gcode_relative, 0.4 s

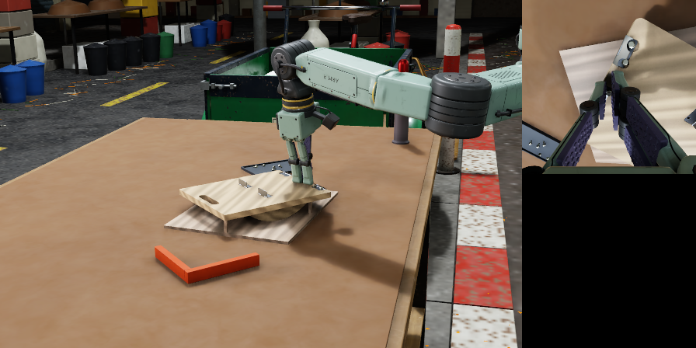R 699 105 62, -5 -15 -99, 29 95 -16, 6. Base. Camera 386 1511 483, 27 -92 -28, -96 -27 -2

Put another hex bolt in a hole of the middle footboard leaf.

G91 G1 X0.1 Y0.2 Z0.9 A-0.2 B0.1 C-0.1 S20.8
